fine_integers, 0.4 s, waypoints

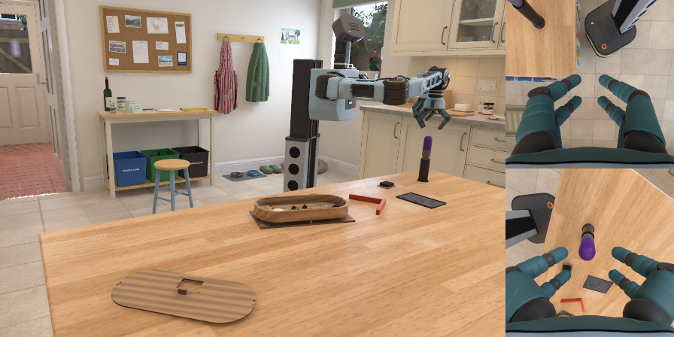R 472 5 994, 0 0 -100, 100 -9 0, 54, tips 18 -35 118, 19 35 118, -19 35 118, -19 -35 118. L 403 292 1011, -17 -30 -94, -86 50 0, 24, tips 18 20 131, 19 -20 131, -19 -20 131, -19 20 131. Base. Camera 580 -1845 1228, -45 86 -25, 88 47 2
47220,527,99384,23153,21219,59,5377,1847,-3479,11794,1857,3517,11772,-1857,3479,11789,-1857,-3512,11795,40291,29241,101147,14091,-24508,2497,2368,1831,2021,13098,1857,-1967,13099,-1857,-2013,13081,-1857,2049,13088,0,0,0

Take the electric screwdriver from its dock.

46670,-370,94157,23149,21233,40,5381,1873,-3574,11770,1857,3565,11765,-1857,3512,11794,-1857,-3544,11800,40305,29254,101138,14125,-24489,2502,2397,1828,2017,13095,1857,-2038,13090,-1857,-2019,13076,-1857,2046,13072,-1,6,7
